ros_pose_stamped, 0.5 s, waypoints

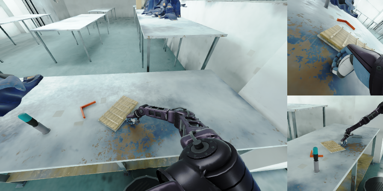R 502 -182 -1, -12 19 -97, 86 51 0, 0, tips 14 33 90, 16 44 91, 5 37 58, -9 35 51, -18 33 47. Base. Head -34 44. Camera 119 -48 693, 59 -40 -70, -56 -83 0
pose: {position: {x: 0.5025, y: -0.1815, z: -0.0012}, orientation: {x: -0.490, y: -0.865, z: -0.054, w: 0.100}}
gripper: {position: 0.0000}
thumb: {thumb_x: 0.0144, thumb_y: 0.0328, thumb_z: 0.0900}
index: {index_x: 0.0159, index_y: 0.0436, index_z: 0.0915}
middle: {middle_x: 0.0051, middle_y: 0.0368, middle_z: 0.0578}
ring: {ring_x: -0.0088, ring_y: 0.0346, ring_z: 0.0514}
little: {little_x: -0.0177, little_y: 0.0332, little_z: 0.0467}
base: {forward: 0.0000, left: 0.0000, turn_left: 0.000}
head: {pan: -0.594, tilt: 0.776}

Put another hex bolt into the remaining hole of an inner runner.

pose: {position: {x: 0.5030, y: -0.1819, z: 0.0414}, orientation: {x: -0.489, y: -0.865, z: -0.055, w: 0.100}}
gripper: {position: 0.0005}
thumb: {thumb_x: 0.0146, thumb_y: 0.0344, thumb_z: 0.0887}
index: {index_x: 0.0159, index_y: 0.0425, index_z: 0.0914}
middle: {middle_x: 0.0051, middle_y: 0.0368, middle_z: 0.0588}
ring: {ring_x: -0.0089, ring_y: 0.0349, ring_z: 0.0514}
little: {little_x: -0.0175, little_y: 0.0331, little_z: 0.0466}
